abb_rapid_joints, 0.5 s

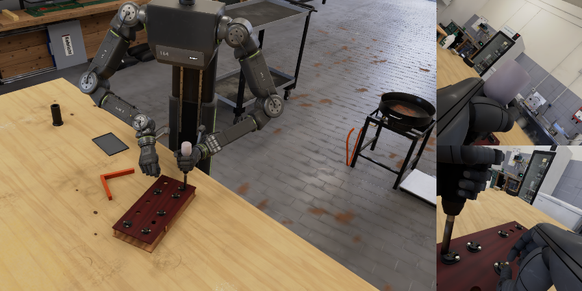R joints 30 26 -73 98 -7 -44 84, 469 35 847, 16 41 -90, 96 15 24, 2, tips 14 29 90, 15 50 92, 5 37 62, -8 34 55, -18 33 50. L joints 4 35 -46 99 -108 -30 -138, 486 87 953, 50 -86 6, -85 -50 -13, 0, tips 30 -54 86, 17 -31 58, 5 -29 58, -7 -26 55, -18 -25 53. Torso joints 817. Base. Camera 1541 431 1787, -81 -14 -57, -22 97 8
T_ROB_R: MoveAbsJ [30.2,26.3,-73.4,98.4,-7.5,-43.8,84.4], vmax, fine, tool0;
T_ROB_R: g_MoveTo 2.4;
T_ROB_R: Set_thumb [14.4,28.5,90.2];
T_ROB_R: Set_index [15.3,50.3,91.8];
T_ROB_R: Set_middle [5.5,36.7,62.4];
T_ROB_R: Set_ring [-8.4,34.2,55.1];
T_ROB_R: Set_little [-18.2,33.2,50.4];
T_ROB_L: MoveAbsJ [3.6,35.3,-46.1,98.5,-107.6,-29.5,-137.6], vmax, fine, tool0;
T_ROB_L: g_MoveTo 0.0;
T_ROB_L: Set_thumb [29.9,-54.5,86.2];
T_ROB_L: Set_index [16.8,-30.7,58.5];
T_ROB_L: Set_middle [4.6,-29.3,58.4];
T_ROB_L: Set_ring [-7.4,-25.6,55.3];
T_ROB_L: Set_little [-17.9,-24.9,53.2];
Set_torso [817.3];
Set_base [0.0,0.0,0.0];

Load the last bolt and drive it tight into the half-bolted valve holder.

T_ROB_R: MoveAbsJ [30.3,26.3,-73.4,98.4,-7.4,-43.8,84.4], vmax, fine, tool0;
T_ROB_R: Set_thumb [15.2,28.8,90.2];
T_ROB_R: Set_index [15.3,49.9,91.7];
T_ROB_R: Set_middle [4.7,36.8,62.1];
T_ROB_R: Set_ring [-8.4,34.2,54.9];
T_ROB_R: Set_little [-18.1,33.2,50.5];
T_ROB_L: MoveAbsJ [3.9,35.3,-46.7,97.9,-108.3,-30.3,-136.3], vmax, fine, tool0;
T_ROB_L: Set_thumb [27.8,-58.5,83.3];
T_ROB_L: Set_index [18.3,-38.7,46.4];
T_ROB_L: Set_middle [4.4,-37.5,48.1];
T_ROB_L: Set_ring [-8.4,-34.6,44.3];
T_ROB_L: Set_little [-18.1,-32.9,38.2];
Set_base [0.1,-0.1,0.0];
